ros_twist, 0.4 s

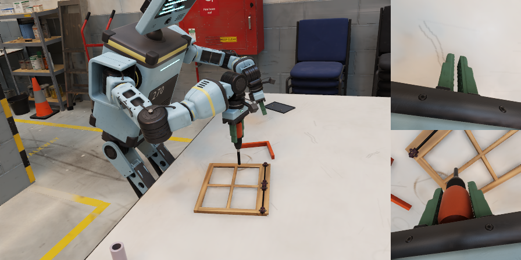R 512 -195 176, 0 1 -100, -21 -98 -1, 38. L 481 299 66, 24 10 -97, 38 -93 0, 7. Base. Camera 908 -1286 755, -42 81 -42, 91 41 -11

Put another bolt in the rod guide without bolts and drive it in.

right_twist: {linear: {x: 0.000, y: 0.000, z: 0.000}, angular: {x: 0.00, y: 0.00, z: 0.00}}
right_gripper: {position: 0.000}
left_twist: {linear: {x: -0.013, y: 0.225, z: -0.009}, angular: {x: -0.22, y: 0.29, z: 1.01}}
left_gripper: {position: 0.009}
cmd_vel: {linear: {x: 0.000, y: 0.000}, angular: {z: 0.000}}
